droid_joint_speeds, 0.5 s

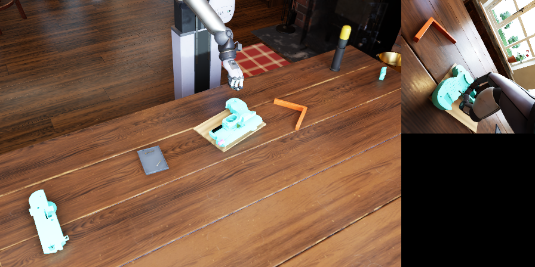R joints 142 34 14 121 54 34 -87, 497 -196 97, 2 -14 -99, 100 2 1, 0, tips 15 35 90, 17 45 91, 5 38 53, -8 36 47. Torso joints 700. Base. Camera 1406 -883 884, -64 38 -67, 51 86 1

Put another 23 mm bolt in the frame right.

[-0.01, -0.25, 0.00, 0.01, -0.18, 0.13, -0.24, 1.00, 0.000, 0.000, 0.000, 0.000, 0.000, 0.000, 0.000, 0.000, 0.000, 0.000, 0.000, 0.000, -0.003, 0.000, 0.000, 0.000]
